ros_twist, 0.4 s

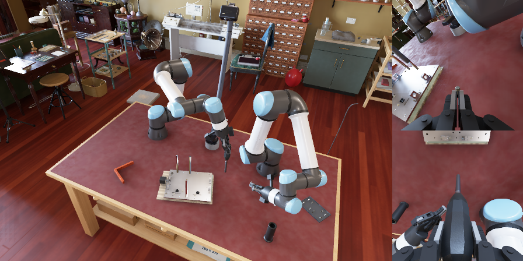R 344 211 334, -11 32 -94, -94 -34 -1, 32. L 353 384 129, -50 -76 -41, -59 65 -47, 2. Camera 1371 488 1252, -72 -33 -61, -42 91 2

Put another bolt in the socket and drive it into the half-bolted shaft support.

right_twist: {linear: {x: 0.000, y: 0.000, z: 0.000}, angular: {x: 0.00, y: 0.00, z: 0.00}}
right_gripper: {position: 0.022}
left_twist: {linear: {x: 0.025, y: -0.149, z: -0.013}, angular: {x: 0.04, y: 0.68, z: 0.05}}
left_gripper: {position: 0.000}
